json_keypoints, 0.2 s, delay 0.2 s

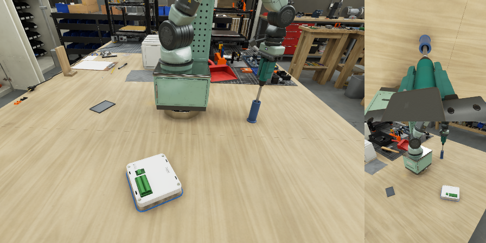R 79 361 246, 0 0 -100, 95 32 0, 34. Camera 887 24 534, -82 -2 -57, -4 100 2
{"arm": {"points": [79.7, 360.5, 366.1, 54.0, 352.2, 246.2, 104.8, 369.2, 246.0]}}

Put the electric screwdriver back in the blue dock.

{"arm": {"points": [80.4, 360.0, 344.1, 70.6, 357.0, 224.1, 89.5, 363.4, 224.0]}}
